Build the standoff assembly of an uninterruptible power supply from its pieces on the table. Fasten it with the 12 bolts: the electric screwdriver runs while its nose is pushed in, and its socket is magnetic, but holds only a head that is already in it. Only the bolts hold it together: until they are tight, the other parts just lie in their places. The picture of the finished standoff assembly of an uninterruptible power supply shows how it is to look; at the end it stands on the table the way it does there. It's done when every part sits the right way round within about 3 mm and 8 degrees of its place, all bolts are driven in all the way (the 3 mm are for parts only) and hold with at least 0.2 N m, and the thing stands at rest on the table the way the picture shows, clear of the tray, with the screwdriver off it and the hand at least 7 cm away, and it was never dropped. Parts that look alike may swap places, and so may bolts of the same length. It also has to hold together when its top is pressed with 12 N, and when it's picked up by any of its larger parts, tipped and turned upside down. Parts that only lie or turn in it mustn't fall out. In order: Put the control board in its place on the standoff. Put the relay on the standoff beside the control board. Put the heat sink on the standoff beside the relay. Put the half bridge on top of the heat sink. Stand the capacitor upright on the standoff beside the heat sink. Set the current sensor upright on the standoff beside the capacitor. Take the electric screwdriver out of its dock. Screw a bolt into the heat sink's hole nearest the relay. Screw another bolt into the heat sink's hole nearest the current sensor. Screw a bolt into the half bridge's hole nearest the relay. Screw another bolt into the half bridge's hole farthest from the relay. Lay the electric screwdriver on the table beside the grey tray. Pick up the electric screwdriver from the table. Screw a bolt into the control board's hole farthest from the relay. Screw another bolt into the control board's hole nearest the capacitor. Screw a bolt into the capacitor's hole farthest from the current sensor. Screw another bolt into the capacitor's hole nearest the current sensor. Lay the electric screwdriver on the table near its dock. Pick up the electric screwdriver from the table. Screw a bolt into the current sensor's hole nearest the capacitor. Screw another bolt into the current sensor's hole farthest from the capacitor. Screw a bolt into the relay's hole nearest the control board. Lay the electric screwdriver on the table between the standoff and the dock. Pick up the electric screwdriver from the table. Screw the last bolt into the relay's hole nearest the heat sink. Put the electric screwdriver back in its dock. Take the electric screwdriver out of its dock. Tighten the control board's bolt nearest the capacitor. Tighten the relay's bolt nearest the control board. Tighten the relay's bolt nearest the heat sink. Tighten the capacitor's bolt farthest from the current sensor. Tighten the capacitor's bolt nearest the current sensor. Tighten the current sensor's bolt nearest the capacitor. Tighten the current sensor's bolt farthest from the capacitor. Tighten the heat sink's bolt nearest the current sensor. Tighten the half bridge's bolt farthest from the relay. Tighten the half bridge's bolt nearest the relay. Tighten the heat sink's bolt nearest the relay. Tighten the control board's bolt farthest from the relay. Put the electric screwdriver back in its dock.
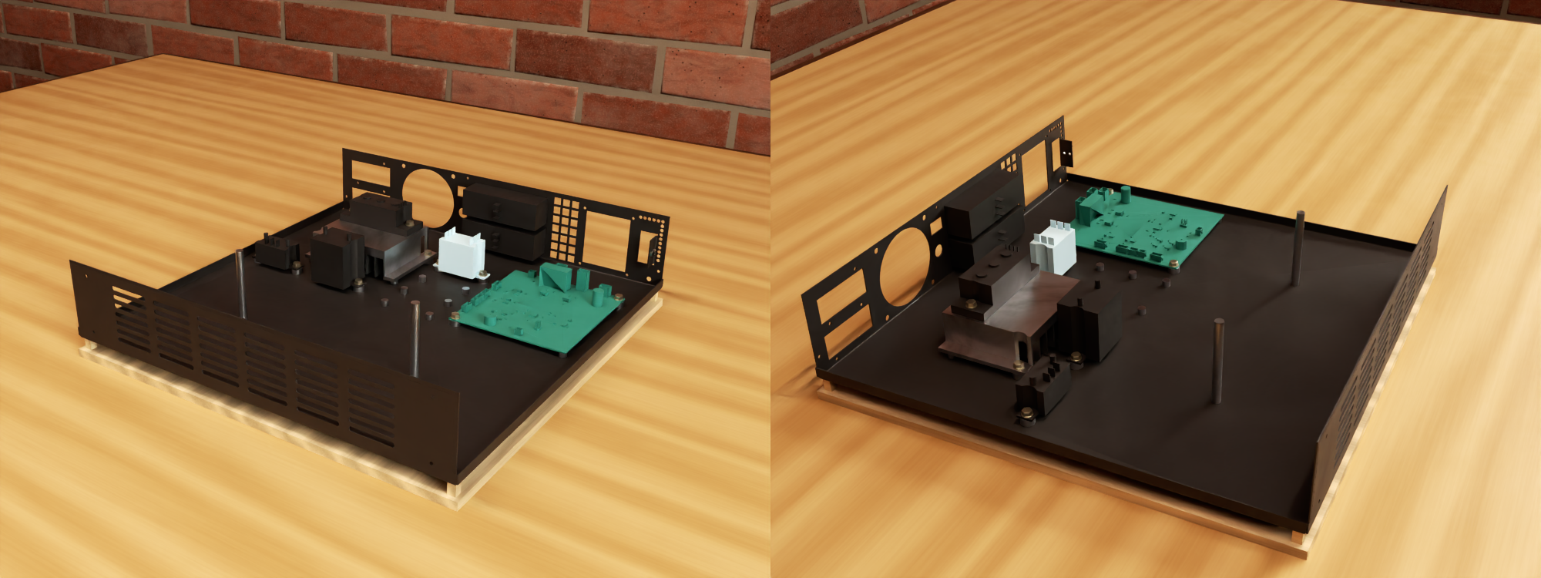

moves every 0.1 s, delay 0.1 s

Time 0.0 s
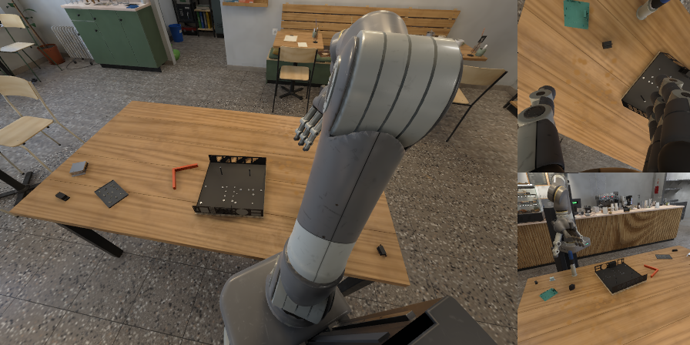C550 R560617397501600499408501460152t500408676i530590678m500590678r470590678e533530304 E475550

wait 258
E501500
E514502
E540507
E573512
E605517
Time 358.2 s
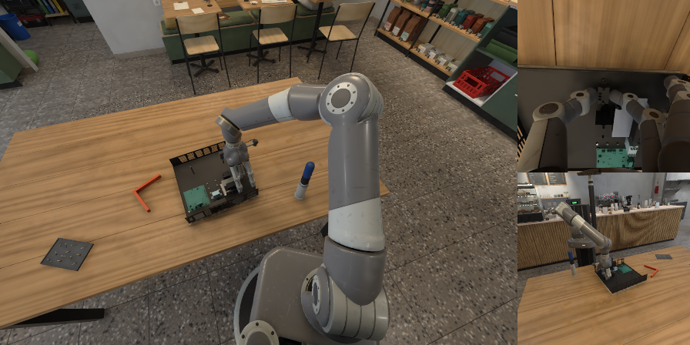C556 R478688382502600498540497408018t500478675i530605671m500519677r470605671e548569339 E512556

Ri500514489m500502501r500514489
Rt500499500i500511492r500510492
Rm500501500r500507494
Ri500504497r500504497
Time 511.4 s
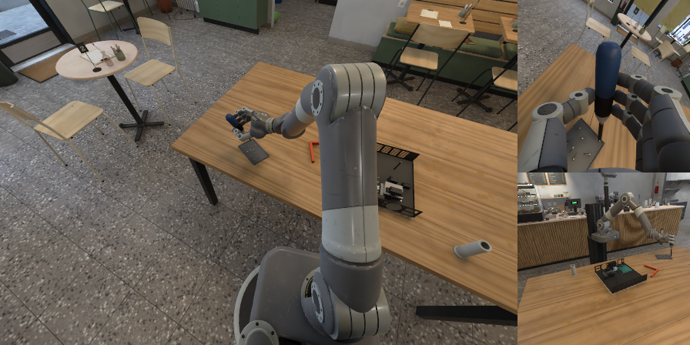C556 R477661423422544545526457587026t500476676i530524677m500525677r470524678e539557330 E512556

R478522477513489473500
R481524475512487473500
R488526477511486474500r500486495
R492528479510486476500
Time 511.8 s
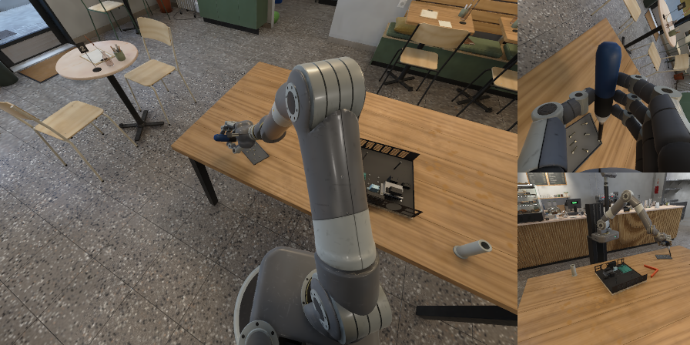C556 R468672413436564542488438577026t500476676i530524677m500525677r470524678e526552323 E512556

R495525484507489481500
R498520490503494489500
R500513495501497495500
R500508498
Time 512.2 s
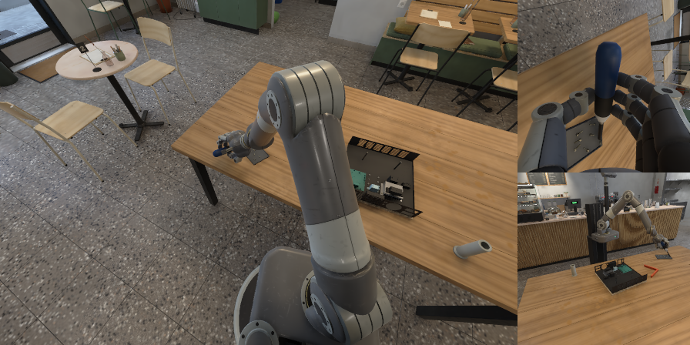C556 R466683407447575540463437568026t500476676i530524677m500525677r470524678e519553321 E512556

R499504499
hold
hold
hold
hold
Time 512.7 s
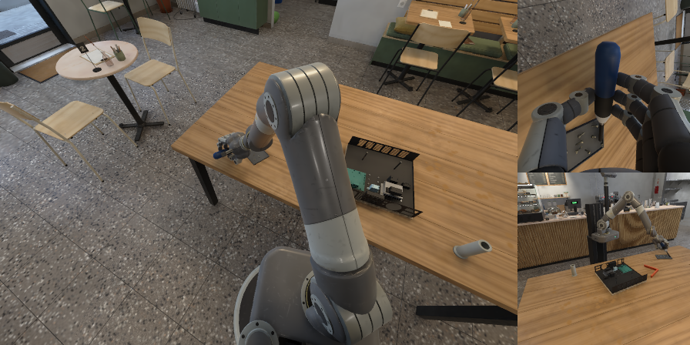C556 R466684407448575540462437568026t500476676i530524677m500525677r470524677e517554322 E512556

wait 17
Rr500486496
hold
hold
hold
hold
hold
hold
hold
hold
hold
hold
hold
hold
hold
R501499501
R503500504
R504501506
R504500506
R503499506
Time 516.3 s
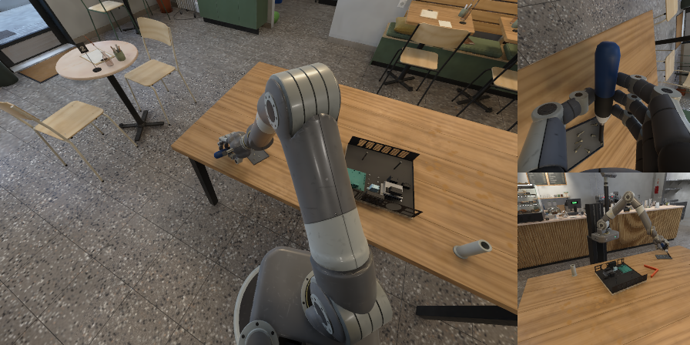C556 R467685408448575540462437568026t500476676i530524677m500525677r470524677e518555323 E512556

R503500504
R503501502
R502502501
R502502501
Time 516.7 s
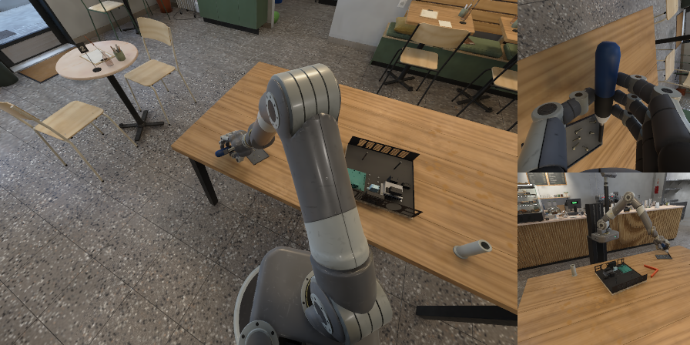C556 R468685410448575540462437568026t500476676i530524678m500525677r470524677e518556324 E512556

R502502501
R503501501
R503502502
R504502502
